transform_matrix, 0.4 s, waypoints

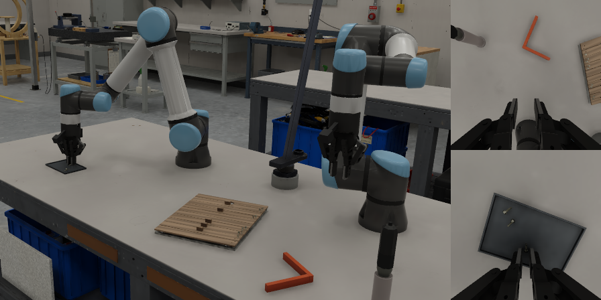R 437 -735 29, 5 1 -100, 32 -95 1, 11. L 399 432 271, 1 1 -100, 0 -100 -1, 28. Camera 1555 1042 698, -72 -62 -29, -66 75 3
right matrix: 0.947 0.319 0.049 0.437 0.319 -0.948 0.006 -0.735 0.048 0.010 -0.999 0.029; gripper: 0.011
left matrix: 1.000 -0.001 0.013 0.399 -0.001 -1.000 0.012 0.432 0.013 -0.012 -1.000 0.271; gripper: 0.028

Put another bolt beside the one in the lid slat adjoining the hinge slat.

right matrix: 0.947 0.318 0.050 0.437 0.319 -0.948 0.006 -0.735 0.049 0.010 -0.999 0.028; gripper: 0.000
left matrix: 1.000 -0.001 0.013 0.399 -0.001 -1.000 0.011 0.432 0.013 -0.011 -1.000 0.271
